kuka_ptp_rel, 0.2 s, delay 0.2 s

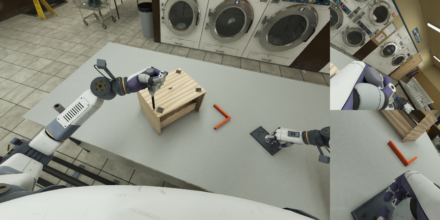R joints 12 55 -11 54 103 -76 -101, 438 -532 32, 4 6 -100, 44 90 7, 2, tips 18 35 106, 18 59 108, 6 43 74, -10 41 66, -22 39 60. L joints 26 41 -33 114 118 -36 27, 460 26 399, -37 -93 1, -93 37 -7, 0, tips 35 -65 101, 20 -39 67, 5 -37 67, -9 -32 63, -22 -31 61. Torso joints 771. Base. Camera 123 6 713, 58 5 -81, 9 -100 0

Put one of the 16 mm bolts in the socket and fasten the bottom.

L: PTP_REL {A1 -0.34, A2 -0.21, A3 0.10, A4 -0.27, A5 0.10, A6 -0.19, A7 -0.55}
L: SET_index({index_x 0.2, index_y -0.9, index_z 0.0})
